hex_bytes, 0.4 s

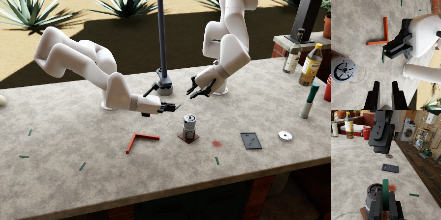R 21 725 973, 97 23 10, 13 -14 -98, 9. L 126 665 1003, -72 70 2, -68 -70 22, 17. Camera 930, 0 61 80, 100 0 0

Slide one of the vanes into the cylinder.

8007FF7FE7FF800800FF183B7DC94A795A765DFCFA
